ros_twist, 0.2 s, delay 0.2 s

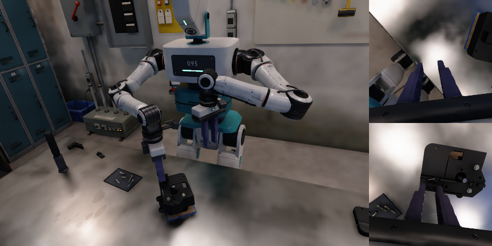R 517 0 110, -1 0 -100, 76 65 0, 22. L 341 138 178, 1 0 -100, 87 -49 1, 31. Base. Camera 1071 412 703, -78 -40 -48, -41 91 -9

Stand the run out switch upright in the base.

right_twist: {linear: {x: -0.002, y: 0.004, z: -0.018}, angular: {x: 0.02, y: -0.03, z: -0.05}}
right_gripper: {position: 0.016}
left_twist: {linear: {x: 0.000, y: 0.000, z: 0.000}, angular: {x: 0.00, y: 0.00, z: 0.00}}
left_gripper: {position: 0.031}
cmd_vel: {linear: {x: 0.000, y: 0.000}, angular: {z: 0.00}}
